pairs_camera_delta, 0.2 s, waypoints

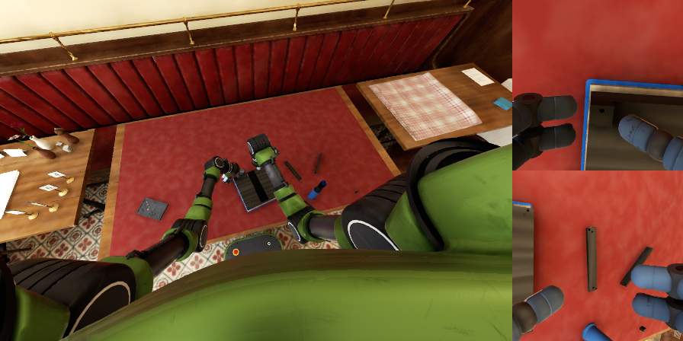R 79 -60 898, 50 -3 87, 59 -72 -37, 47, tips 0 -32 130, 12 31 131, -12 32 131. L -129 48 1025, 2 44 90, 91 -38 17, 29, tips 0 24 129, 12 -22 131, -12 -22 131. Base. Camera 1737, 0 -44 -90

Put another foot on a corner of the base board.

R: position x=+0 y=+0 z=+0 grip=+1 thumb thumb_x=+0 thumb_y=+0 thumb_z=+0 index index_x=+0 index_y=+0 index_z=+0 middle middle_x=+0 middle_y=-1 middle_z=+0 | L: position x=-21 y=+16 z=-24 rotation rx=-0.1 ry=+1.3 rz=+2.7 grip=+7 thumb thumb_x=+0 thumb_y=+3 thumb_z=+0 index index_x=+0 index_y=-4 index_z=+0 middle middle_x=+0 middle_y=-4 middle_z=+0 | base forward=+0 left=+0 turn_left=+0.0
